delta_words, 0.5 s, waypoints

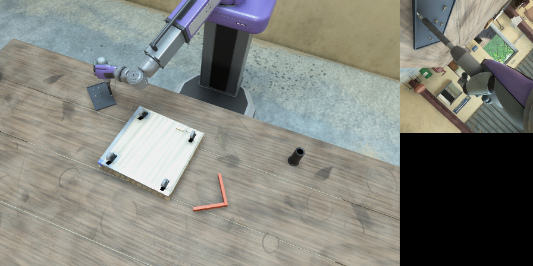R -375 938 939, -41 4 91, -89 18 -41, 0, tips 35 65 101, 19 32 74, 6 29 74, -8 26 69, -20 27 70. Base. Camera 1107, 5 85 53, 100 -5 0

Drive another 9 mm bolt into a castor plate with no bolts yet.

R right 2 down 2 cw 2 open 1t498502499i501500499m500500501r500502482l502499481
